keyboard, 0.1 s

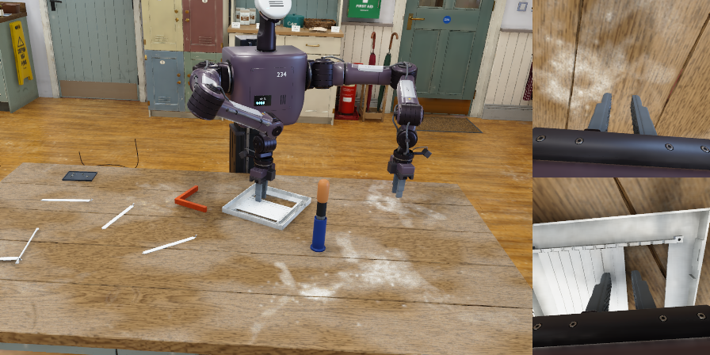R 11 840 1642, -3 100 -4, 47 5 88, 27. L 490 774 1584, -1 100 0, 14 0 -99, 26. Base. Camera 862, 2 42 91, 100 -4 0

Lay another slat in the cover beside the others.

R> r1 x2
